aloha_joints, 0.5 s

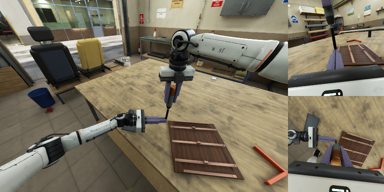R joints 105 10 -96 66 -75 94 42, 533 -39 1022, 0 0 -100, 24 -97 0, 30. L joints 38 30 -61 74 -29 39 -108, 529 -31 865, 25 -97 -6, -97 -25 0, 1. Torso joints 353. Base. Camera 155 17 1334, 77 15 -62, 20 -98 0
[0.661, 0.528, -1.072, 1.295, -0.504, 0.681, -1.893, 0.01, 1.838, 0.172, -1.669, 1.150, -1.313, 1.636, 0.726, 0.23, 0.353, 0.000, 0.000, 0.000]

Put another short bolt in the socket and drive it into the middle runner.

[0.637, 0.502, -1.045, 1.254, -0.487, 0.718, -1.936, 0.00, 1.834, 0.176, -1.671, 1.158, -1.315, 1.629, 0.729, 0.00, 0.353, 0.000, 0.000, 0.000]
